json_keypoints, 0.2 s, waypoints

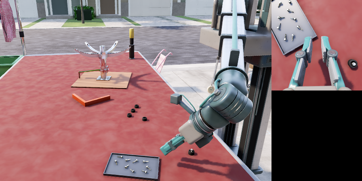R 572 608 51, 47 -45 -76, -74 -68 -5, 17. Base. Camera 783 1169 456, -19 -91 -36, -98 20 0
{"arm": {"points": [516.2, 661.4, 142.9, 585.9, 620.1, 52.4, 558.5, 594.9, 50.5]}, "base": [0.0, 0.0, 0.000]}

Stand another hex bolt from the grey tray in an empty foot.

{"arm": {"points": [613.5, 640.4, 164.5, 648.4, 627.9, 48.9, 616.4, 608.8, 47.3]}, "base": [0.2, -0.4, 0.000]}
